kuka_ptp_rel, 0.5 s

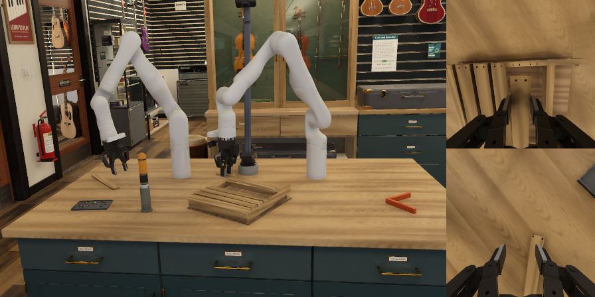R joints -72 28 -15 120 1 42 107, 237 -578 94, 0 21 -98, 77 -63 -13, 49. L joints 41 36 -15 94 8 50 65, 362 -59 125, -2 -5 -100, -84 54 -1, 31. Camera 2002 176 633, -96 -14 -24, -14 99 -4

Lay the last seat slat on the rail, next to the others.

R: PTP_REL {A1 1.04, A2 2.35, A3 7.01, A4 2.17, A5 5.72, A6 -13.16, A7 -4.18}
L: PTP_REL {A1 0.46, A2 1.43, A3 0.44, A4 1.51, A5 0.84, A6 -2.71, A7 -0.56}
L: GRIP(21.7)
